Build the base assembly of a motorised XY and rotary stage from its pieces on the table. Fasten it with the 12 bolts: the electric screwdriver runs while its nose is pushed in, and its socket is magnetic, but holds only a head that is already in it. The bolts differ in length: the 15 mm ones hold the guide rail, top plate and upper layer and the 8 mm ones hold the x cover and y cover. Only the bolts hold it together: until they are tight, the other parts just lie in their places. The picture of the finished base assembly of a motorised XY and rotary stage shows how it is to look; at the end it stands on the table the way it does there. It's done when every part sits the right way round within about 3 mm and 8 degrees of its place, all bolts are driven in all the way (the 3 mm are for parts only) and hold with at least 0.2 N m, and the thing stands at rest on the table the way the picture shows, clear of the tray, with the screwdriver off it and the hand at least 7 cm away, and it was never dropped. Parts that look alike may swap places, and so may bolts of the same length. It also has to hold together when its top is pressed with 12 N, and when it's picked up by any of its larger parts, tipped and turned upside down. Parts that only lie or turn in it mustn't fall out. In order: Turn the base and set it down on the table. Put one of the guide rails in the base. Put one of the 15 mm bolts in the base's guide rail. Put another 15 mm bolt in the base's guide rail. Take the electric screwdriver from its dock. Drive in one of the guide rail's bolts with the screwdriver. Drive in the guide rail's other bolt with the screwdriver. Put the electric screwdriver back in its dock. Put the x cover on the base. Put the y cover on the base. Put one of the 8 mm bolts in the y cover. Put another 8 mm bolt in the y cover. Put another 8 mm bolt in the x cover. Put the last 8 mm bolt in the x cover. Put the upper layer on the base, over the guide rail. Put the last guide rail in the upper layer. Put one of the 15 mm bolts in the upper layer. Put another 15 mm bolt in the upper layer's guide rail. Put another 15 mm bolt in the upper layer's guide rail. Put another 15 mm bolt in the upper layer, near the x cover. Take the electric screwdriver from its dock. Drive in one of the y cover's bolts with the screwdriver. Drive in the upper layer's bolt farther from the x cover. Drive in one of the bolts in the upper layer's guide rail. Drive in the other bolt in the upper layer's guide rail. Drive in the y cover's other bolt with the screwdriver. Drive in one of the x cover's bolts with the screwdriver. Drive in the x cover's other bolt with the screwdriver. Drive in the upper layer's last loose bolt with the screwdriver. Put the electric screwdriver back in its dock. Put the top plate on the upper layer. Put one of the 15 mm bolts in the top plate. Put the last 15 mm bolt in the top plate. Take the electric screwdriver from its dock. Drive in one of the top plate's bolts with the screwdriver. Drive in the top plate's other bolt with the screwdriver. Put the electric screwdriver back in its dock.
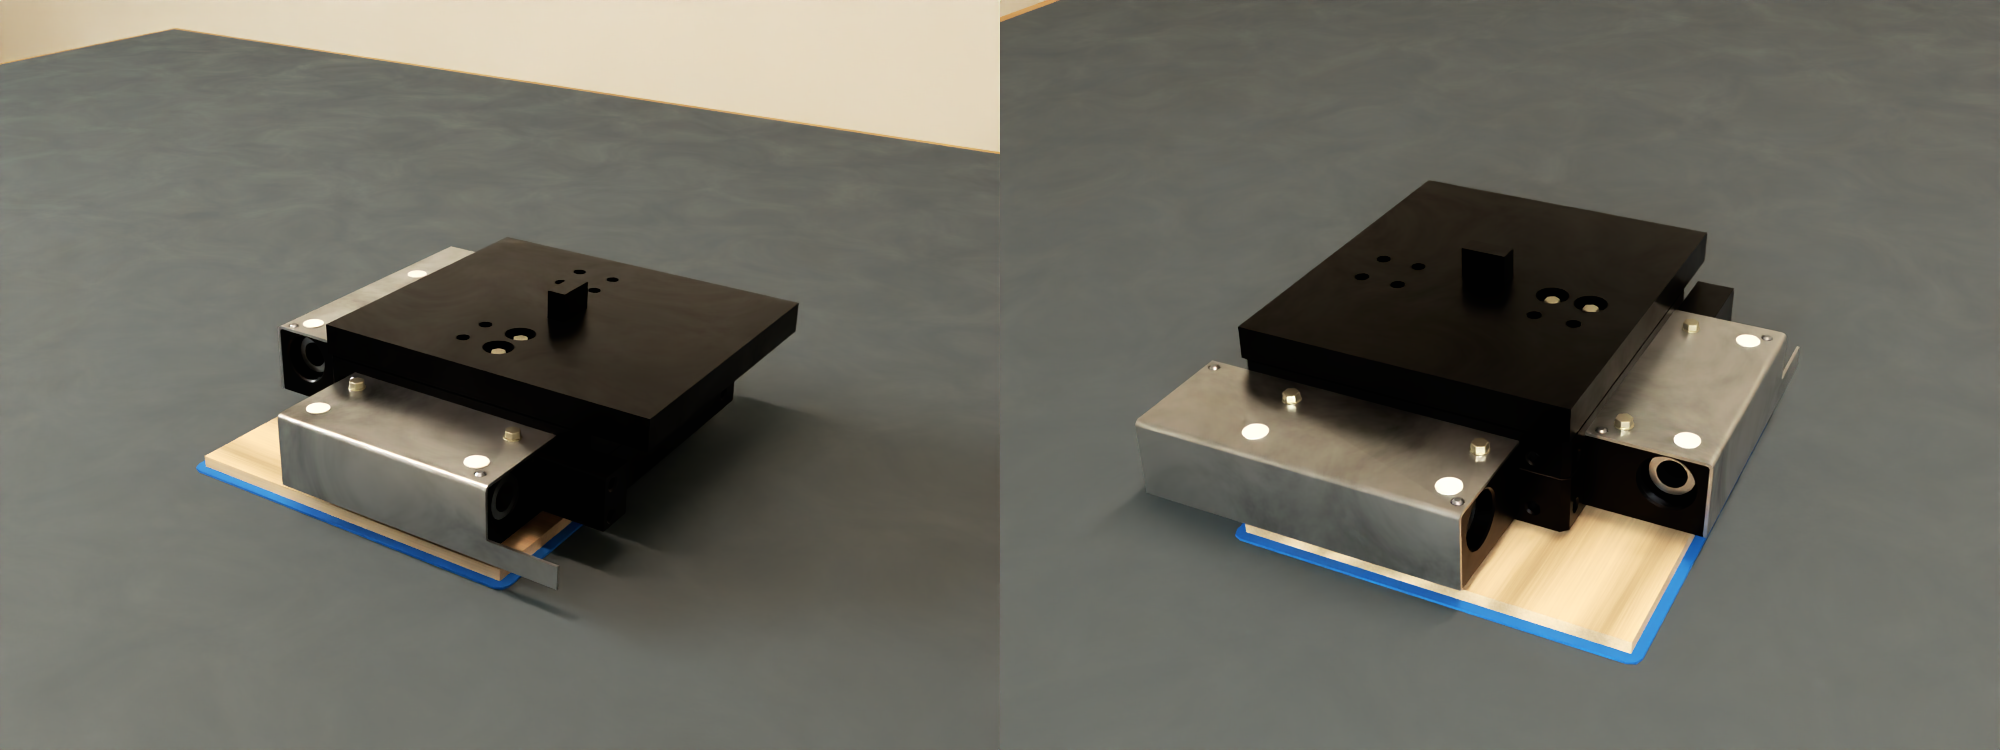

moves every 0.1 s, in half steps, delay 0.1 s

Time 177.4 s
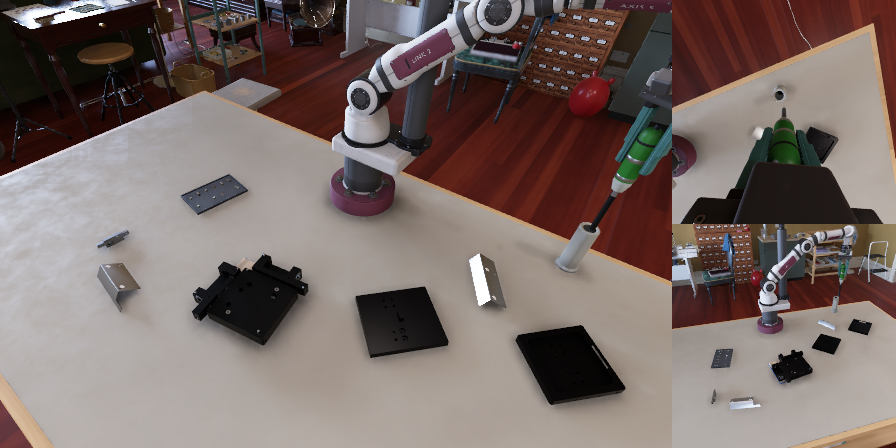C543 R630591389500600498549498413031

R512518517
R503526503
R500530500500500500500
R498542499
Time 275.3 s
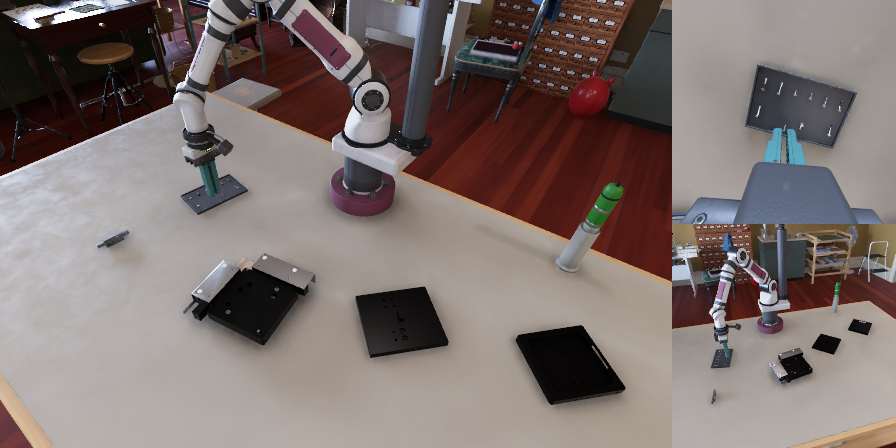C543 R426652441504600495563501577006

R521472397472514477500
R525482384465514473500
R526482381460516471500
R527482383457518467500
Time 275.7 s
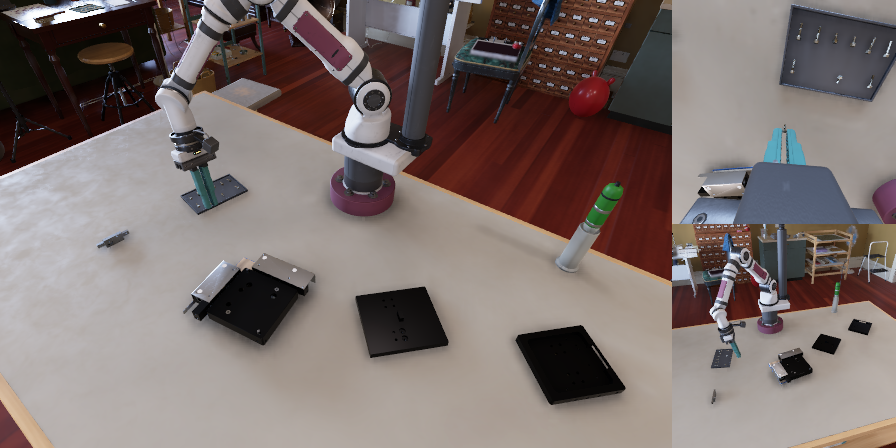C543 R431648417521593470572505569006

R526480381454518466500
R526480381452518465500
R526480379451518463500
R528480379450516461500
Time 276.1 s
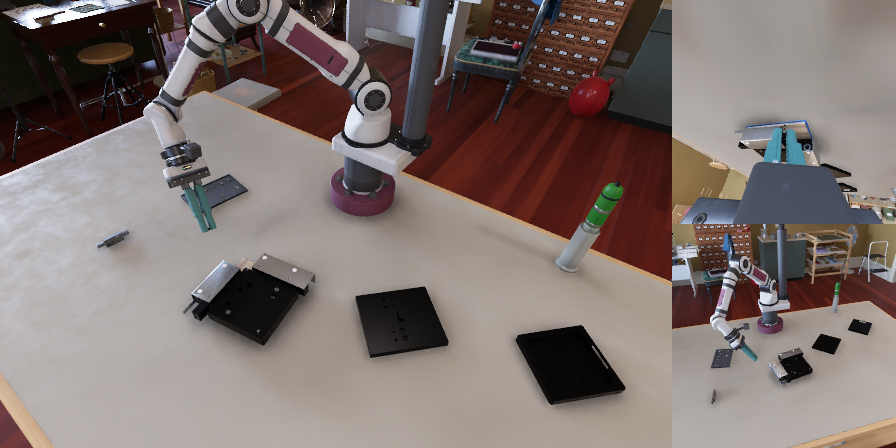C543 R436644391538570440581506558006

R528480380450516461500
R525482384451516463500
R520488389454516466500
R515502414465512473500
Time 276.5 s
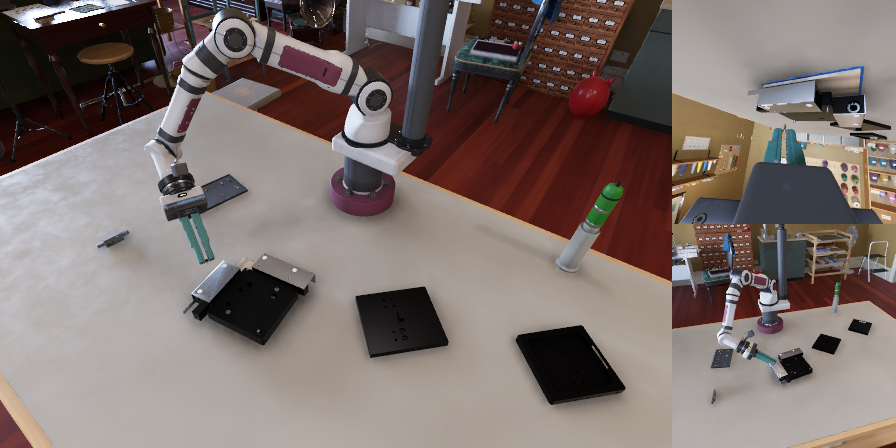C543 R441641370545540420587502549006

R510516443476510482500
R504528472487506491500
R501534491
R500526500
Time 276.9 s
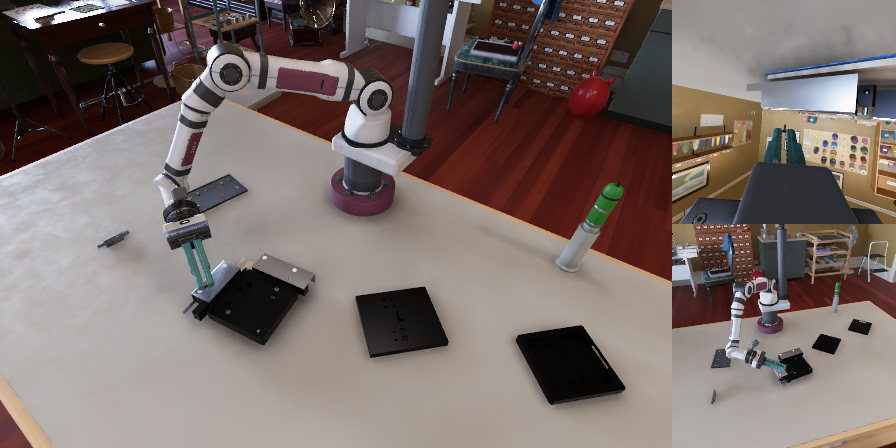C543 R443646362545527414589500546006

R500514500500502500500
hold
R500502500
hold
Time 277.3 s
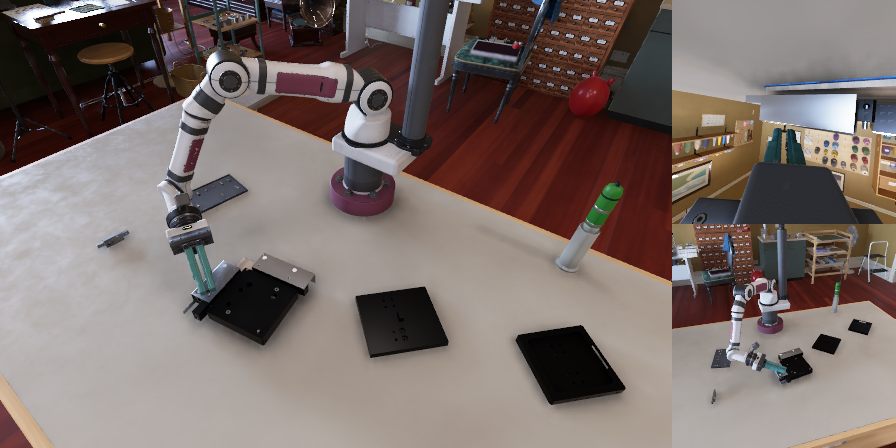C543 R443648362544527414589500545006

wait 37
R500502500
R499502498503498503500
R499502498504498505500
hold
hold
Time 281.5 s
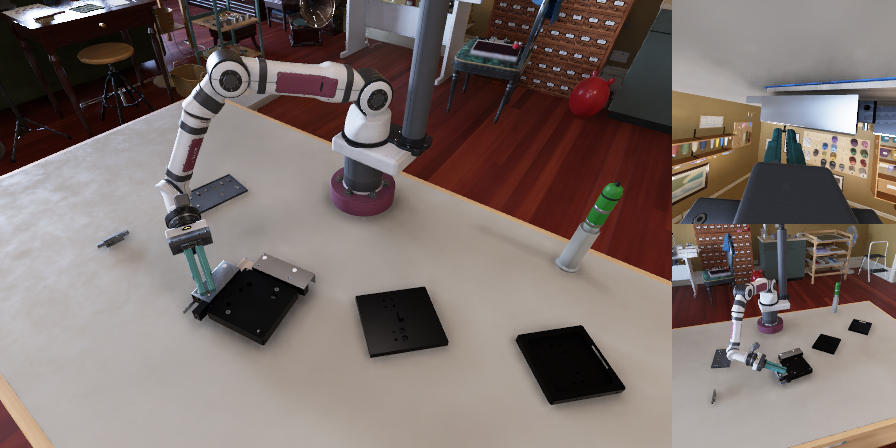C543 R442648362544529415589501546006

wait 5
R500502500
hold
R500502500
R500502500
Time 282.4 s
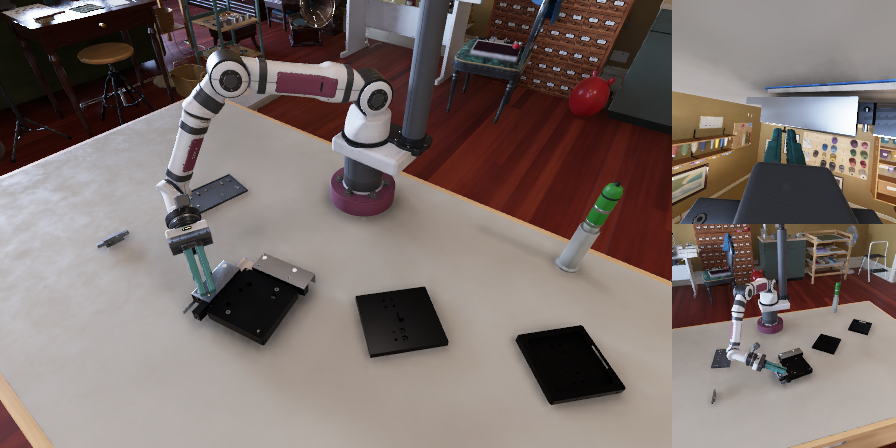C543 R442648362544529415589501546006

R500504500
hold
R500502500
R500502500
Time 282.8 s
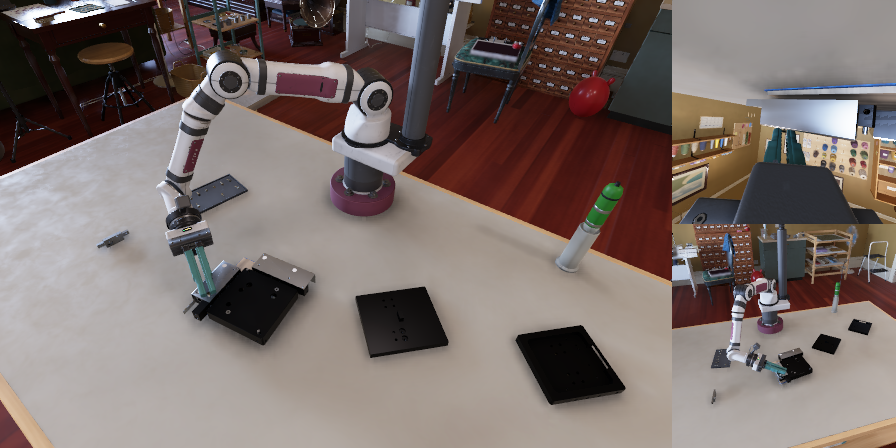C543 R442649362544529415589501546006

hold
R500502500
R500502500
R500502500
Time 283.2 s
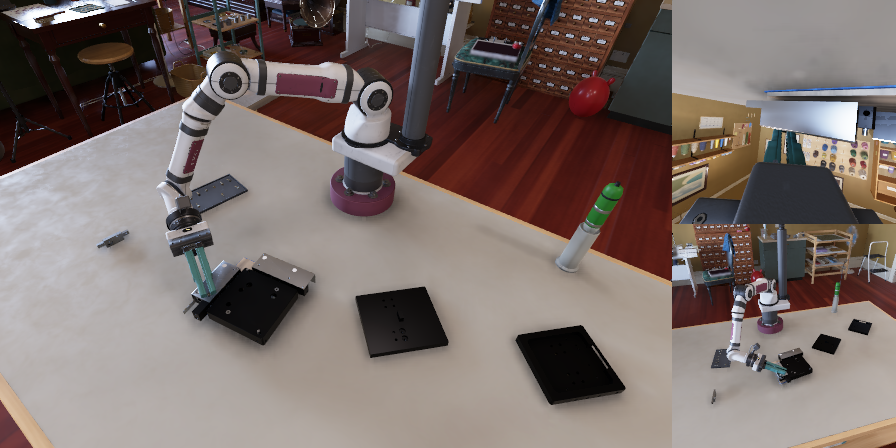C543 R442649362544529415589501546006

R500502500
R500504500
hold
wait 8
R501506502500500500514
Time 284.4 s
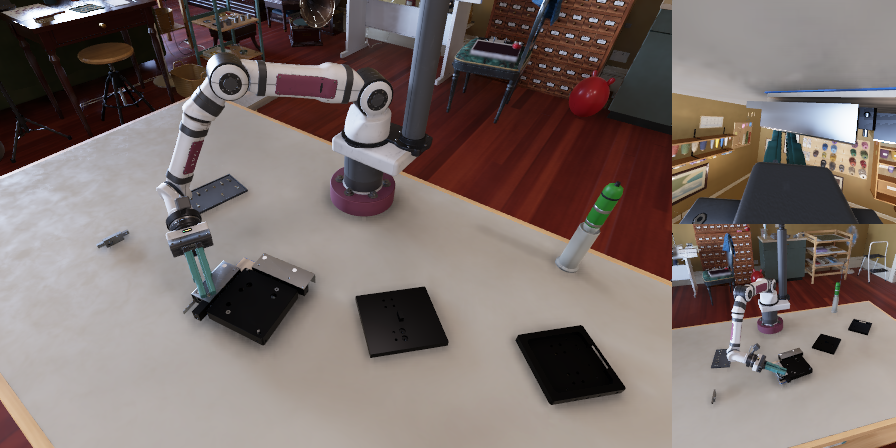C543 R442649362544528415589501546006

R501506502500500500505
hold
hold
hold
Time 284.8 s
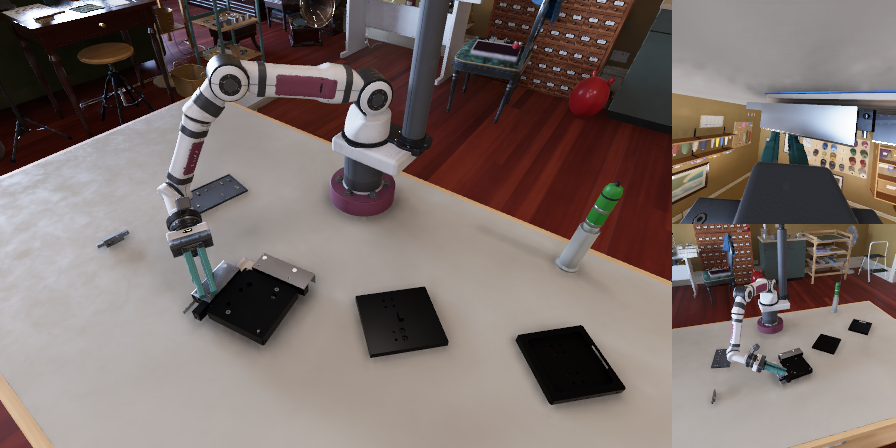C543 R442650362544528415589501546011

hold
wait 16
R502500499
R502486499502500501500
R498472507505500503507
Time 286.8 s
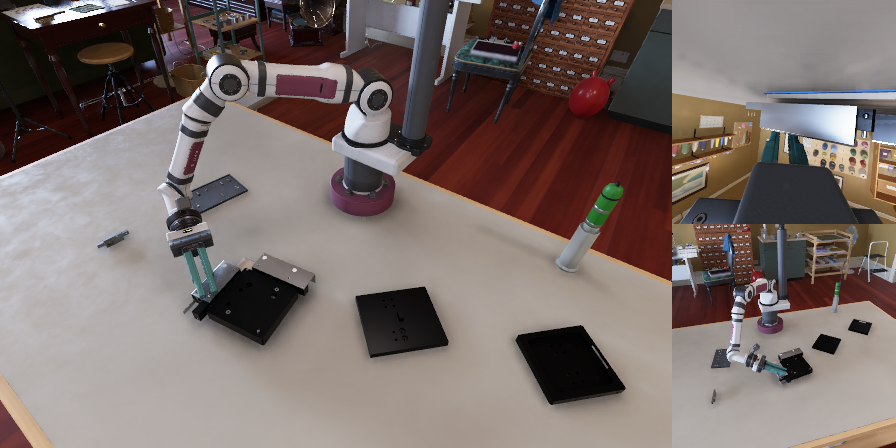C543 R443649362544529415589501546011

R490474536514496510500
R481486569524494516500
R474498592532492524500
R468506606538490528500
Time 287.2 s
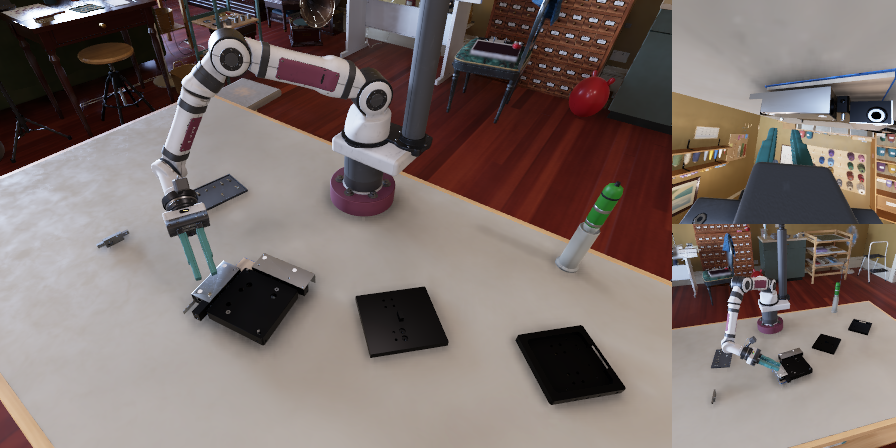C543 R439645375542546422587504549018

R467508617540490529500
R468508621543490531500
R467508623543488531500
R466508621543488531500
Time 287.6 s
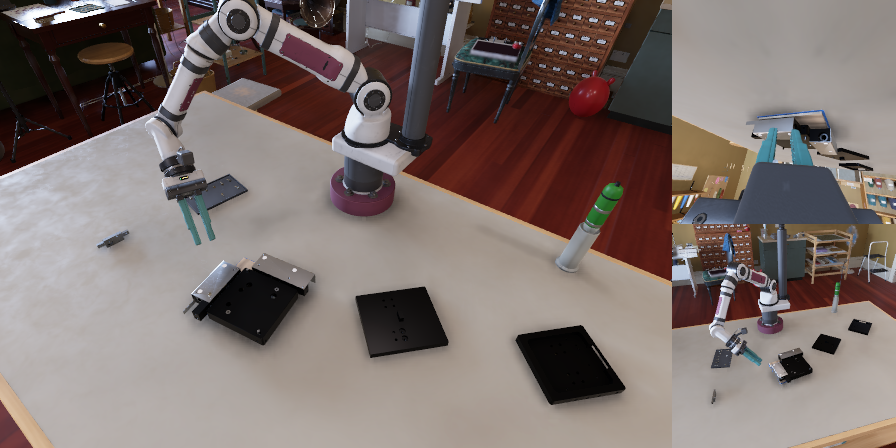C543 R432647400533575442582507556018

R465508619543488531500
R467508619544488528500
R465508619544488528500
R465508619542488527500
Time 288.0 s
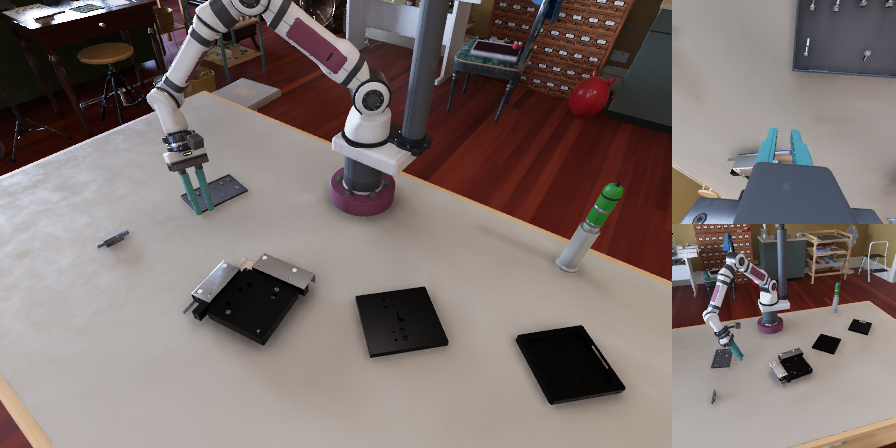C543 R425648425518594470576506565018

R465506617539488526500
R466506613537490524500
R472516599531492520500
R477528576523494514500
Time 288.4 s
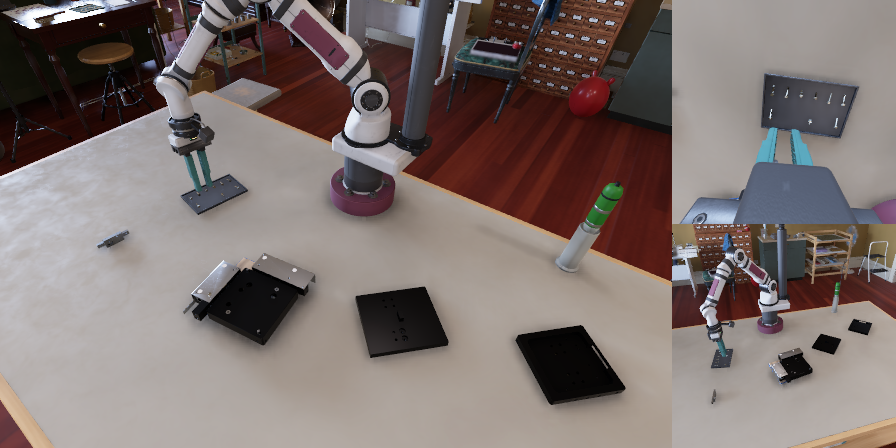C543 R418651451502600496570501571018

R488536543515496508500
R495536516
R499522502
hold
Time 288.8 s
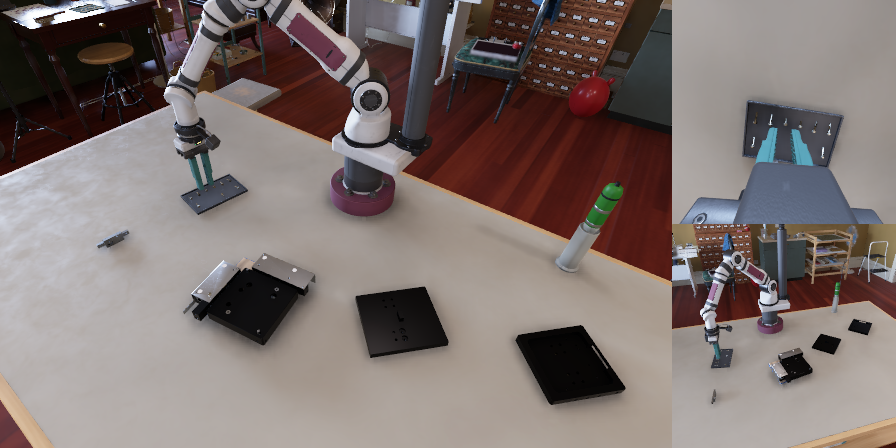C543 R417657454500600500569500572018

R500500500
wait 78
R501502502500500500494
R499512504500498500500
R499520504
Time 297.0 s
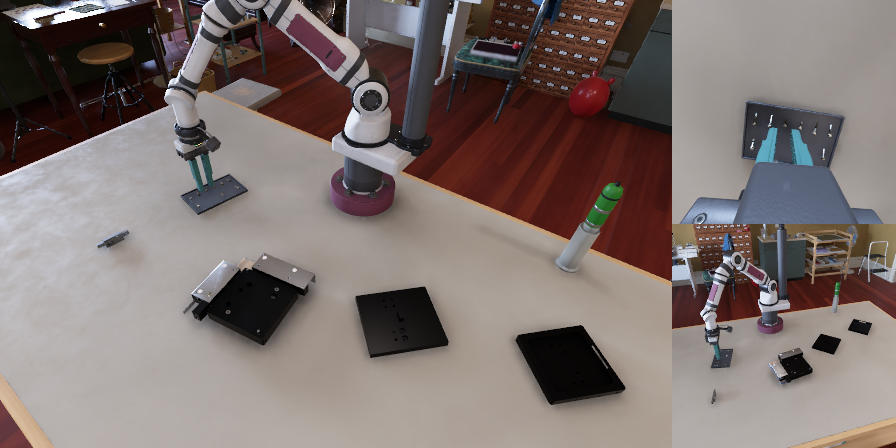C543 R417658455500600501569500572012

R499518504500498500500
R501512502
R501508502
R500508500
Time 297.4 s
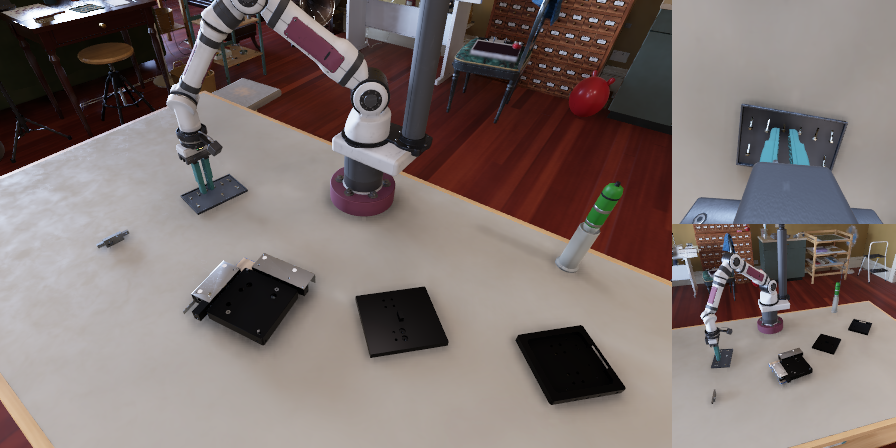C543 R417661455500600501568500573012

R500506500
hold
hold
R500500500500500500488
hold
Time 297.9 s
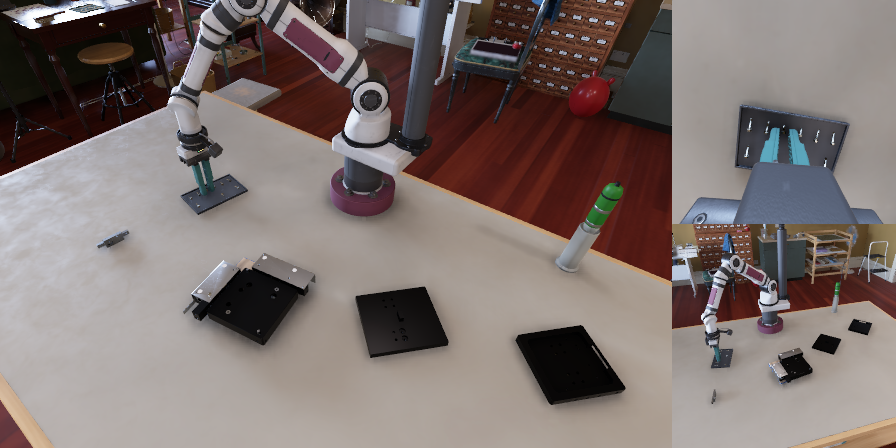C543 R417662455500600501568500573012

hold
hold
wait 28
R502498499
R502482499
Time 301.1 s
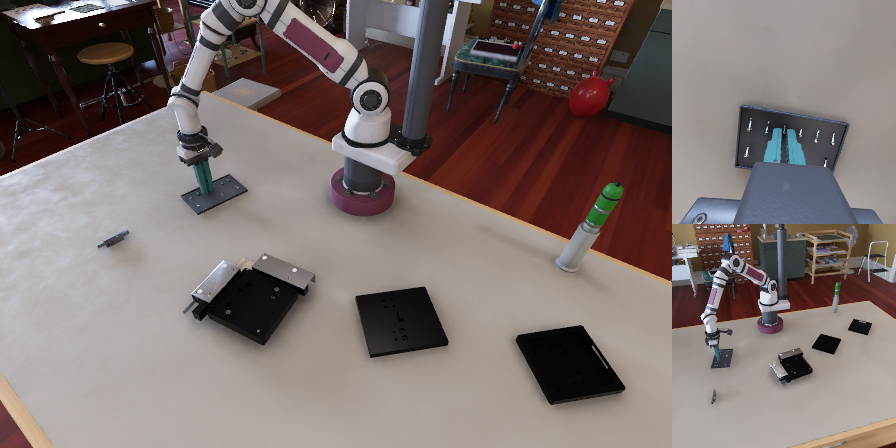C543 R417662455500600501568500573006

R501466498498500499500
R505454484494502495500
R516452464489504491500
R528462435480504483500
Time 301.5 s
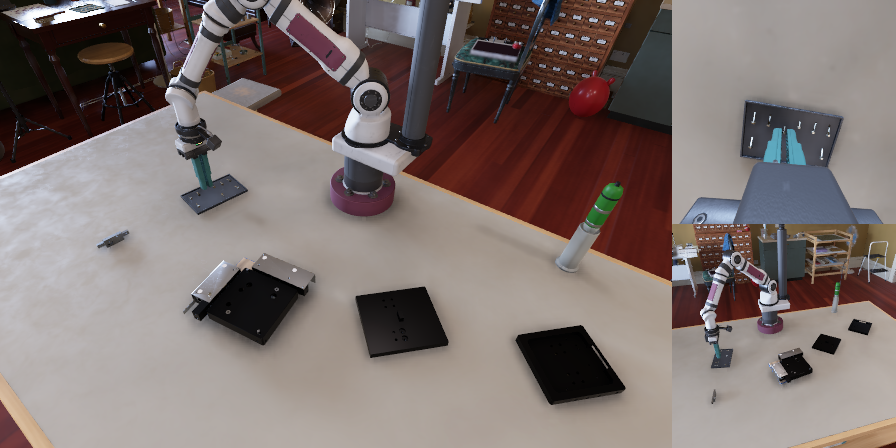C543 R419653451503600497569501572006

R539472410470506476500
R545480394462508472500
R548482389458510471500
R549482387455512468500
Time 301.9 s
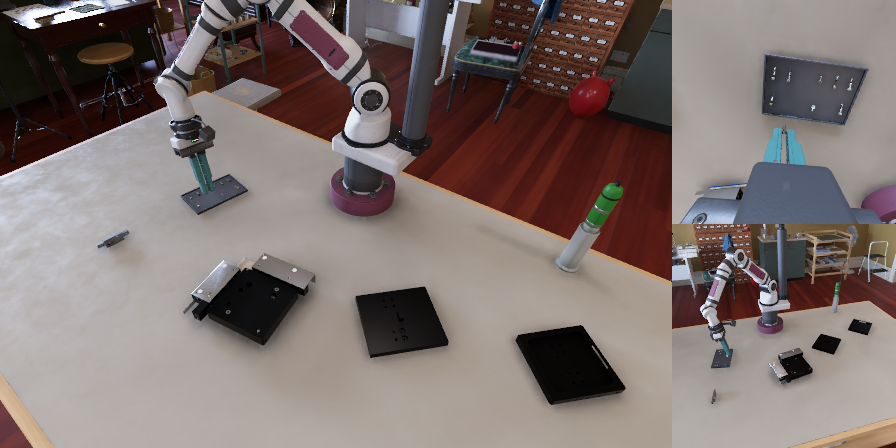C543 R427648431519594473574504567006

R551482388452512467500
R552482390450512465500
R550482390449514463500
R548482391451514463500
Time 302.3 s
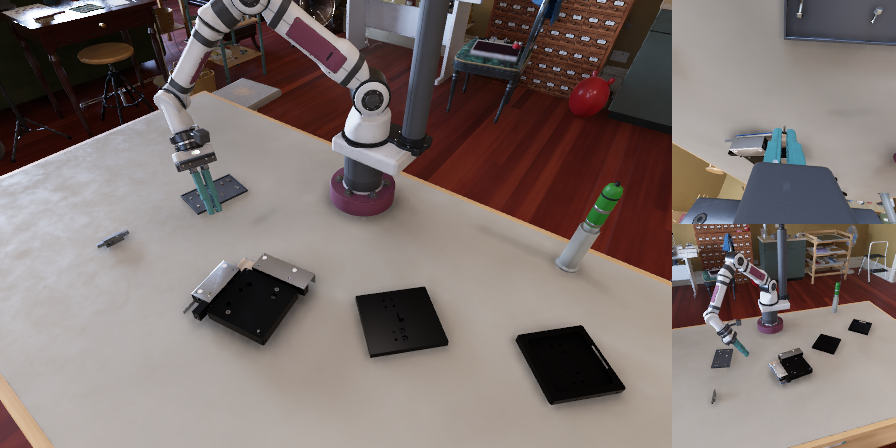C543 R437645410535576445580507560006

R549482393450514461500
R549482395453516462500
R545486402458516465500
R534502427468512472500
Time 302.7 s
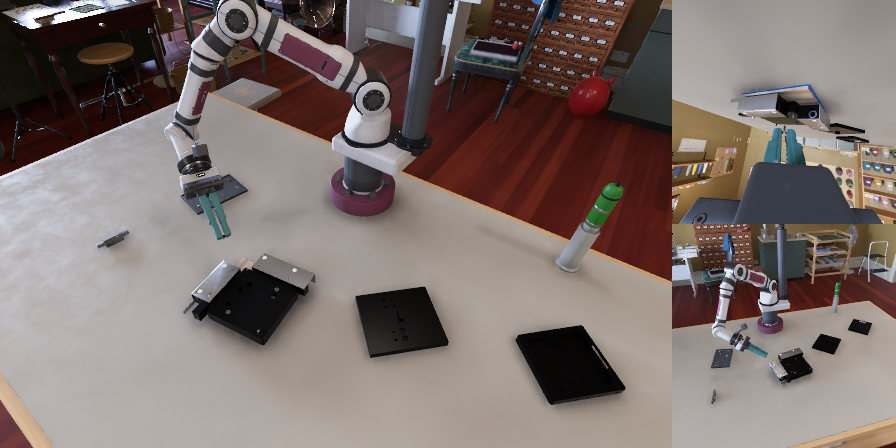C543 R447641387544543421587503550006

R519518454480508483500
R510528478489504491500
R502532493497502497500
R498526499
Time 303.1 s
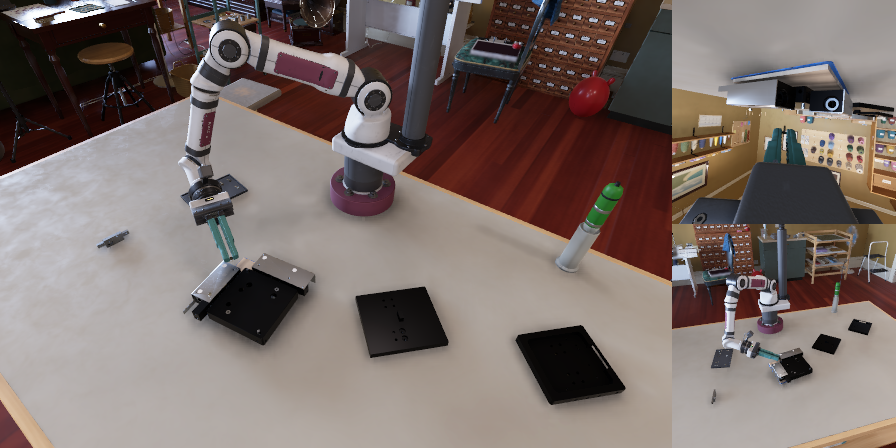C543 R451645378545526414589499546006

R500516500
hold
hold
hold
